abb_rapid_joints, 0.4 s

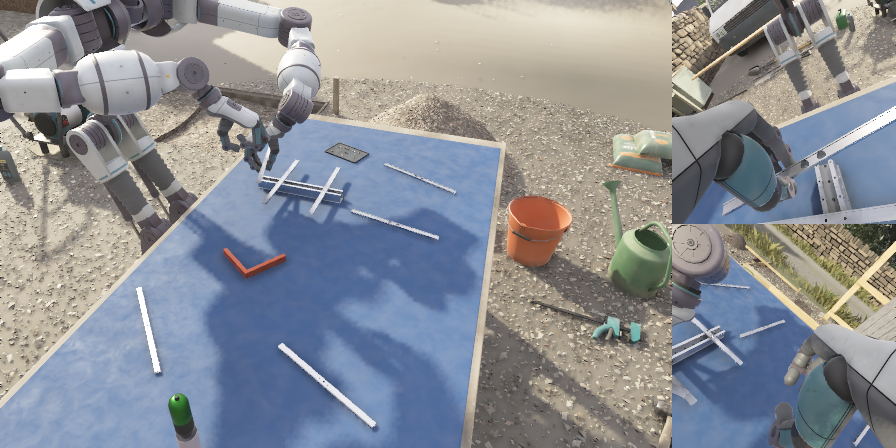R joints 118 77 -100 127 64 -57 44, 616 -300 285, 0 0 -100, 97 26 0, 14, tips 24 34 134, 26 82 135, 9 54 93. L joints 102 20 -101 91 118 -79 -100, 552 -69 107, 0 -2 -100, 96 27 0, 10, tips 22 -42 153, 34 -72 155, 9 -72 155. Torso joints 487. Base. Camera 1240 -1421 968, -24 77 -59, 95 31 2
T_ROB_R: MoveAbsJ [118.0,76.5,-100.2,127.2,63.8,-56.8,44.1], vmax, fine, tool0;
T_ROB_R: g_MoveTo 13.6;
T_ROB_R: Set_thumb [23.9,34.2,133.5];
T_ROB_R: Set_index [26.0,82.0,135.1];
T_ROB_R: Set_middle [8.6,54.3,92.6];
T_ROB_L: MoveAbsJ [101.6,20.2,-100.7,91.0,117.7,-78.8,-100.2], vmax, fine, tool0;
T_ROB_L: g_MoveTo 9.5;
T_ROB_L: Set_thumb [22.2,-42.1,153.1];
T_ROB_L: Set_index [33.7,-71.8,154.8];
T_ROB_L: Set_middle [9.2,-72.1,154.8];
Set_torso [486.6];
Set_base [0.0,0.0,0.0];

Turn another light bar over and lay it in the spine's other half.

T_ROB_R: MoveAbsJ [117.9,76.5,-100.2,127.2,63.7,-56.8,44.2], vmax, fine, tool0;
T_ROB_R: Set_thumb [24.0,34.0,133.6];
T_ROB_R: Set_index [25.9,81.2,134.9];
T_ROB_R: Set_middle [8.6,54.5,92.6];
T_ROB_L: MoveAbsJ [100.6,15.4,-103.0,87.8,115.0,-84.9,-110.4], vmax, fine, tool0;
T_ROB_L: g_MoveTo 0.0;
T_ROB_L: Set_thumb [23.9,-56.7,149.1];
T_ROB_L: Set_index [32.8,-64.1,152.6];
T_ROB_L: Set_middle [8.2,-65.8,151.6];
